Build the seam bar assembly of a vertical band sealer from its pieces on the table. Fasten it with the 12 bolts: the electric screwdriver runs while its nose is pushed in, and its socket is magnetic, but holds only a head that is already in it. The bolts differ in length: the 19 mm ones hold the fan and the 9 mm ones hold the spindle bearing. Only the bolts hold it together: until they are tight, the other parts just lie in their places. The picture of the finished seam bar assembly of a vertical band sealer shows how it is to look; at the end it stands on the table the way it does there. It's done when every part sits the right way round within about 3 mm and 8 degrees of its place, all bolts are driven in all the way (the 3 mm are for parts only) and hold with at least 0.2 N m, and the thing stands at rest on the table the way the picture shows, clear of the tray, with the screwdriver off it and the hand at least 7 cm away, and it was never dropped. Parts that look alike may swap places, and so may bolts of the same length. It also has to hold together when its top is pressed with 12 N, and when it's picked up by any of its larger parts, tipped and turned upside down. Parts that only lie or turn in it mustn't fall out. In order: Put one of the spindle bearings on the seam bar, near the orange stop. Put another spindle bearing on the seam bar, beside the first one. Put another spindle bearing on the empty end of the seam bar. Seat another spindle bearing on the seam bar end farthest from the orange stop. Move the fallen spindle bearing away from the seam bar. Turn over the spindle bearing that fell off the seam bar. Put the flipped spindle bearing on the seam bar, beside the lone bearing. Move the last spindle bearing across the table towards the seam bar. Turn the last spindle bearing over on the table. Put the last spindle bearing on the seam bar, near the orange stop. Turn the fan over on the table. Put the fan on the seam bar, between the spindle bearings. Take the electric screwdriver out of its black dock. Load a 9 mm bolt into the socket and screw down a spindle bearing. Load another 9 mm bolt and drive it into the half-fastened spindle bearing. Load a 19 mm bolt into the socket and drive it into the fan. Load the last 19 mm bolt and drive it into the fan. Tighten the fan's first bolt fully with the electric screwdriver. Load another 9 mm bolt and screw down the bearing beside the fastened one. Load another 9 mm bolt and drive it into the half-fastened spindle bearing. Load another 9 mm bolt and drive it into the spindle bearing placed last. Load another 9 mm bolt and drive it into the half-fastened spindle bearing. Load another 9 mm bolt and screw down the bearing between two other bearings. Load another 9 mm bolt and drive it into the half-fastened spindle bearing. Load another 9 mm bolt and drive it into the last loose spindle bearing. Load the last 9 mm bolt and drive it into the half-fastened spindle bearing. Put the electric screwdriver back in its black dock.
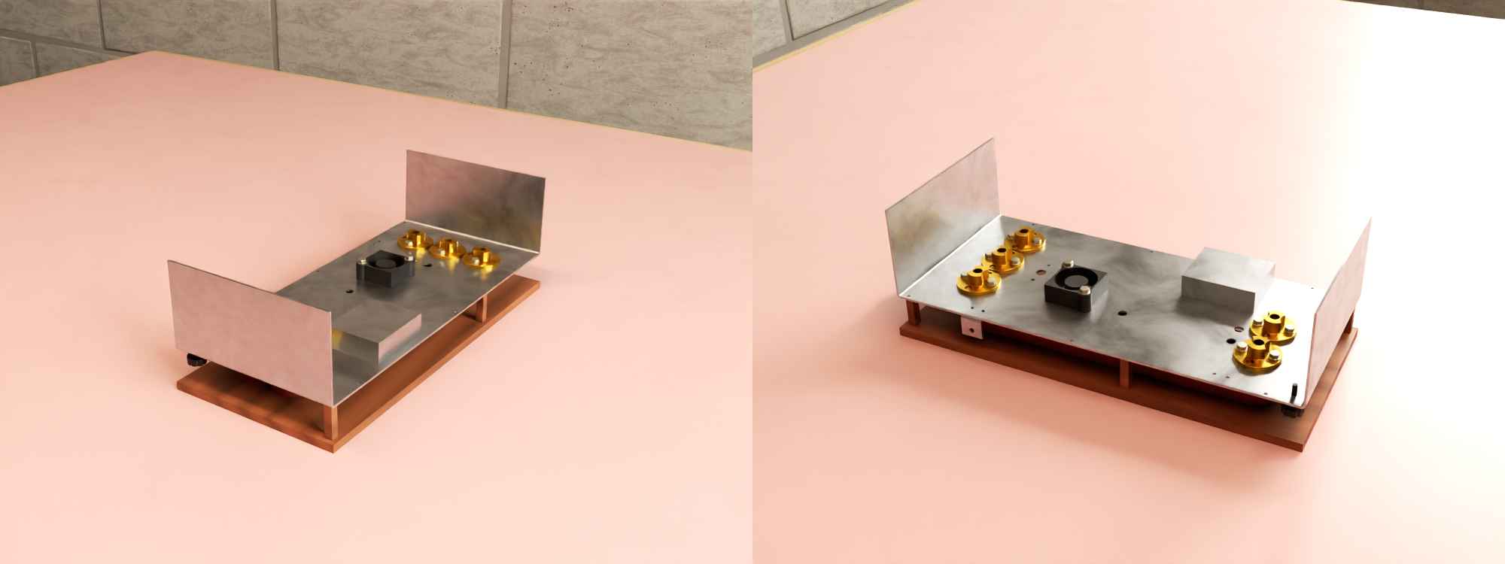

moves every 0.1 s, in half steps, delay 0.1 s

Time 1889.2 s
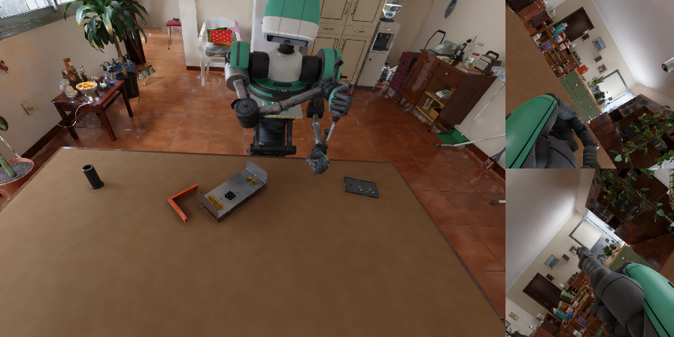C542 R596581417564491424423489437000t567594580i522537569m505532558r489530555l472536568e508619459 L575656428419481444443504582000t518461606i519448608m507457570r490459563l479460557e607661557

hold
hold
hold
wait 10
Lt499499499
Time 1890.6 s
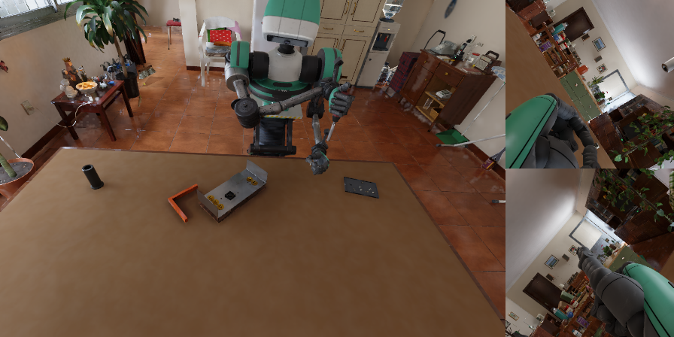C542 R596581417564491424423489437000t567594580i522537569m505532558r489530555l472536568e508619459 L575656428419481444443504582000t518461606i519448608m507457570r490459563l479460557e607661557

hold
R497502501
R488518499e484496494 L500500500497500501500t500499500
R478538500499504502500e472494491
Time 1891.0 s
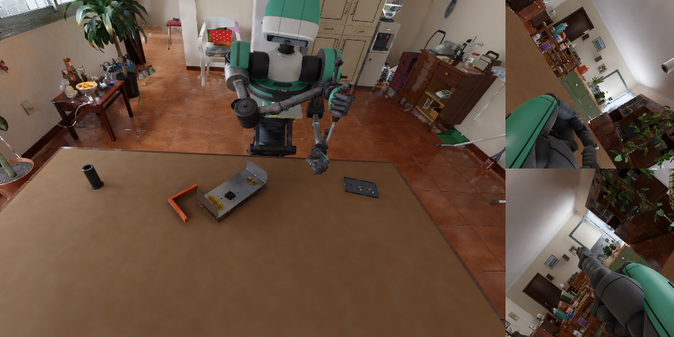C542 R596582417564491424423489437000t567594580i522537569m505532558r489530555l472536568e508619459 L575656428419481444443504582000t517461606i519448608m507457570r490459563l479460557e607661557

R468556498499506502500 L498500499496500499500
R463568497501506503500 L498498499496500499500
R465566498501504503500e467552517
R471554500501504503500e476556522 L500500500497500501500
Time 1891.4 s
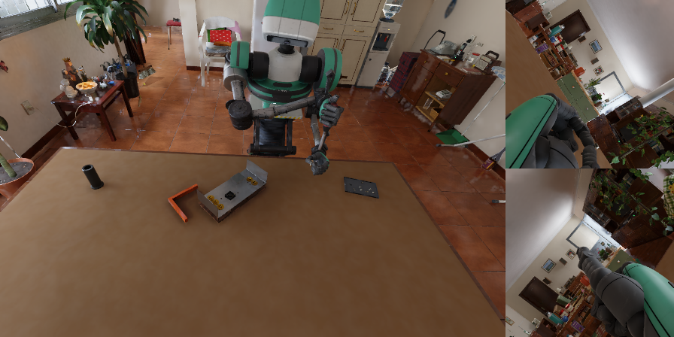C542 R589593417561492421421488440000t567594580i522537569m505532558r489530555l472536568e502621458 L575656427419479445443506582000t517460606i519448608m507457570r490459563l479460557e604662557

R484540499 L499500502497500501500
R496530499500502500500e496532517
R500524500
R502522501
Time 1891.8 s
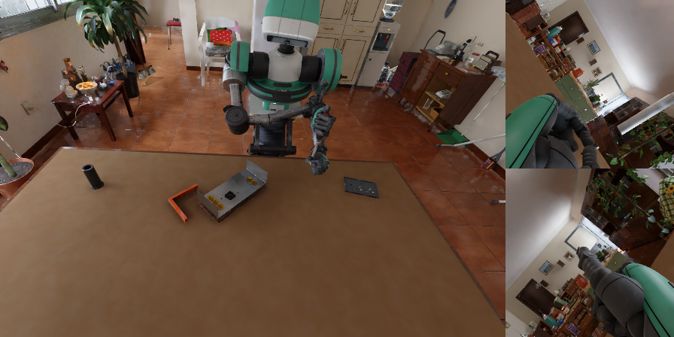C542 R586602416560491421420487441000t567594580i522537569m505532558r489530555l472536568e498630462 L575656427419479445443507582000t517460606i519448608m507457570r490459563l479460557e603662557

R500514500
R499512502
R499506502
R499504502
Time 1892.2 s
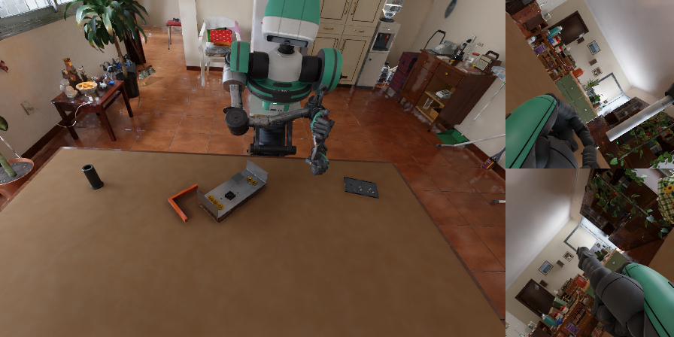C542 R586605417560491420420487441000t567594580i522537569m505532558r489530555l472536568e498633463 L575656427419479445443507582000t517460606i519448608m507457570r490459563l479460557e603662557

hold
R500500500
hold
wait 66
L502498501502498501500t501497499i501503498
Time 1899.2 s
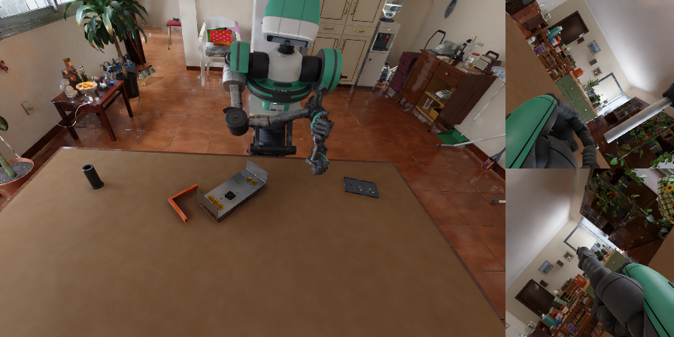C542 R586605417560491420420487441000t567594580i522537569m505532558r489530555l472536568e498633463 L575656427419479445443507582000t517460606i519448608m507457570r490459563l479460557e603662557

L502496501504492505500t501495498i501505497m500499498r500500498l500500498
L503494502506490506500m500500497r500500497
L502492501m500500497l500500498
L500492500m500500497r500500497l500500498
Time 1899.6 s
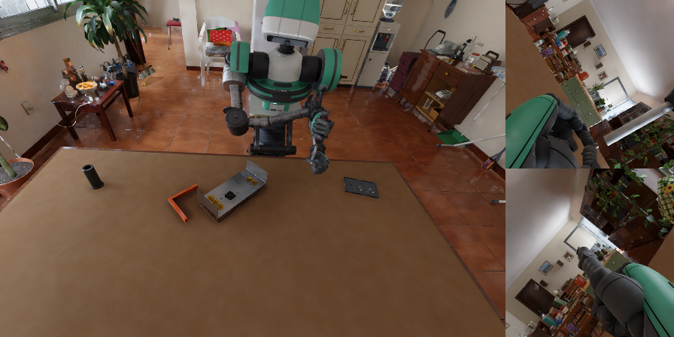C542 R586605416560491420420487441000t567594580i522537569m505532558r489530555l472536568e498633463 L576655427422478441439503579000t518460606i519448608m507456569r490459561l479460555e600661558

L498494499m500500497l500499498
L500494500m500500497r500499497l500499498
L500494500m500499498l500499498
L502494501m500499498
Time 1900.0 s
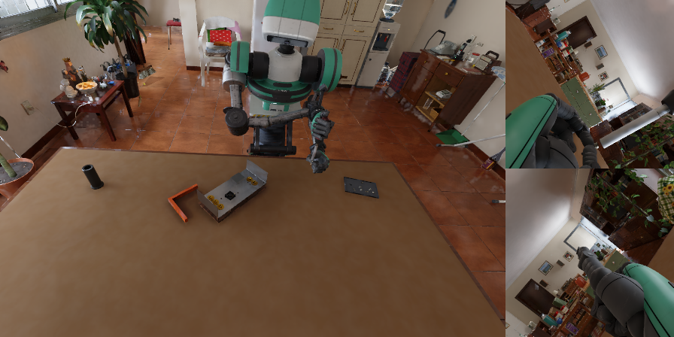C542 R586605416560491420420487441000t567594580i522537569m505532558r489530555l472536568e498633463 L576654427422478441439503579000t518460606i519448608m507456564r490458557l479459553e601661558

L499494502r499499499l500499499
L499494502
hold
L500498500500496500500e499498502
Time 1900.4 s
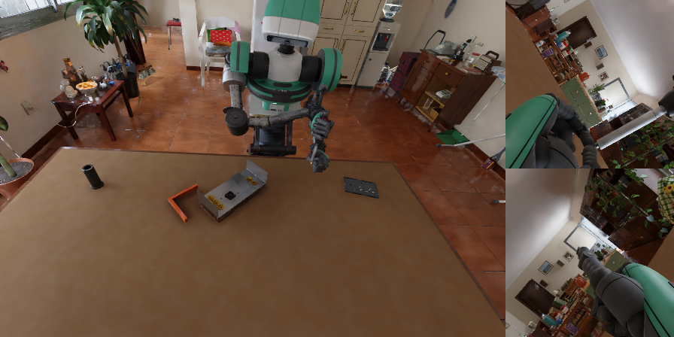C542 R586605417560491420420487441000t567594580i522537569m505532558r489530555l472536568e498633463 L575653427423478441439503579000t518460606i519448608m507455563r490457556l478458551e601661558

L500498500500490500500
L498498499500486500500
hold
L497498501500500500500
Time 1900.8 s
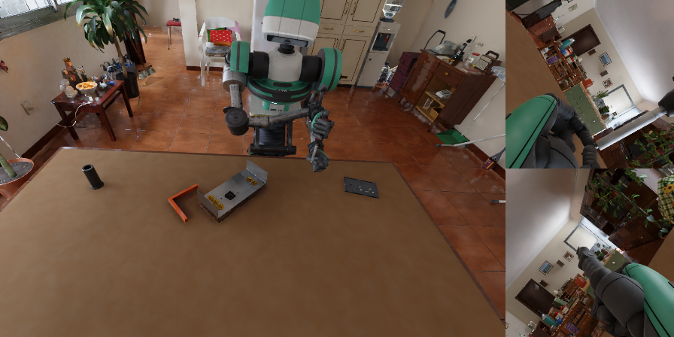C542 R586605417560491420420487441000t567594580i522537569m505532558r489530555l472536568e497633463 L576653427426478437434503575000t518460606i519448608m507455563r489457556l478458551e597660559

L500498500500510500500
L502498501500516500500
L503498502500520500500
L502498504500518500500
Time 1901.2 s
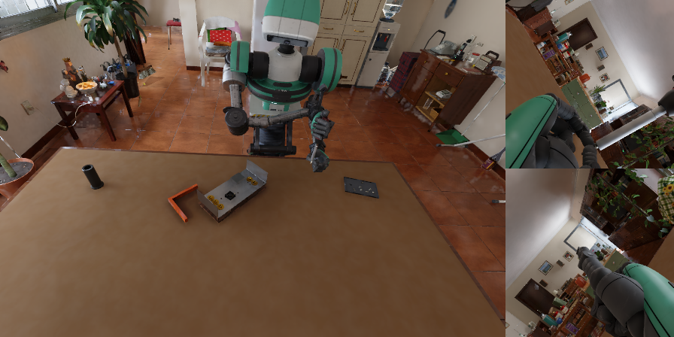C542 R586605416560491420420487441000t567594580i522537569m505532558r489530555l472536568e497633463 L575653427422478441439503579000t518460606i519448608m507455563r489457556l478458551e602661558

hold
L501500503500500500500
L500498500500490500500
L500498500500486500500
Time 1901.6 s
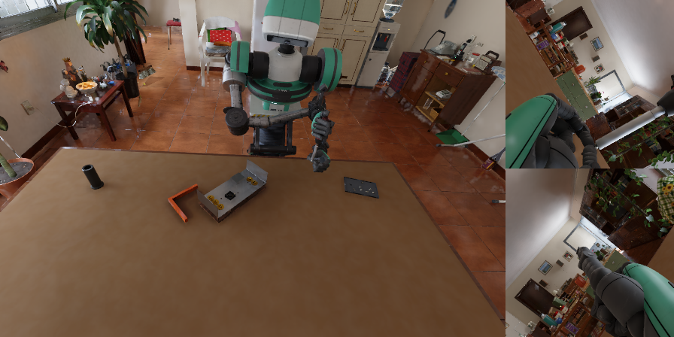C542 R586605416560491420420488441000t567594580i522537569m505532558r489529555l472536568e498633463 L576653428419478445443503582000t518460606i519448608m507455563r489457556l478458551e609661557

hold
L500500500i501506496
L500500500
hold
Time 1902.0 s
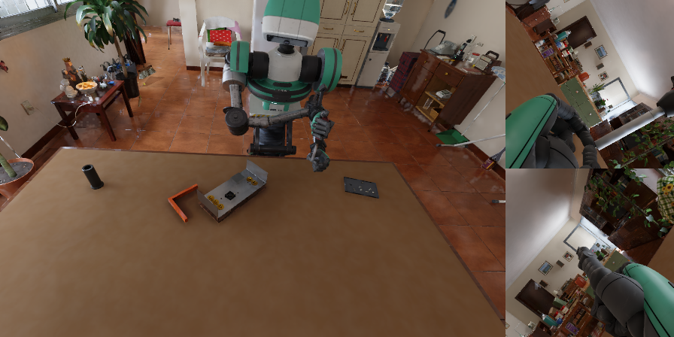C542 R586605417560491420420488441000t567594580i522537569m505532558r489530555l472536568e498633463 L576652427422478441439503579000t518460606i519448608m507455563r489457556l478458551e603661558

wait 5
Lt500496498i501505497
Lt500497498i501504497
L498500499t500498499m500500501r500500501l501501501
L500498500i501503498m500500503r500500502
Lm500501504r500501503l501501502
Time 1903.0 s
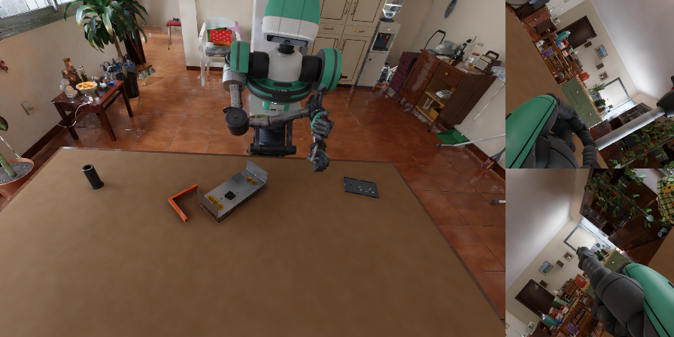C542 R586605417560491420420488441000t567594580i522537569m505532558r489530555l472536568e498633463 L575652427422478441439503579000t518460606i519448608m507455563r489457556l478458551e603661558

L501496503t499499499l500501502
Lm500501503r500501502l500501502
L500498500i500502499r500501502l500501502
Lt501498500m500500502
